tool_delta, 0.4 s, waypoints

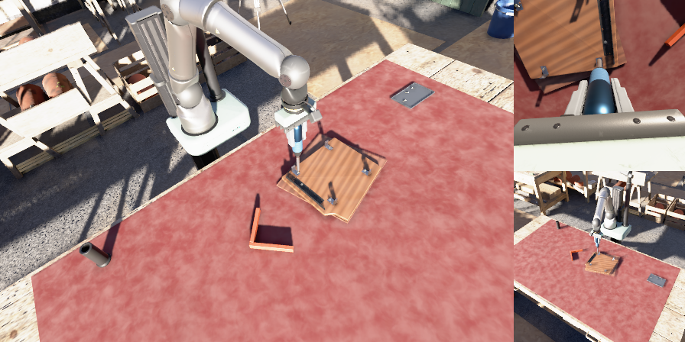R 31 610 603, 0 100 -1, -82 0 -58, 32. Base. Camera 808, -11 77 62, 99 15 0

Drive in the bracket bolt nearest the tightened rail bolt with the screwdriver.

R495497510500500500469
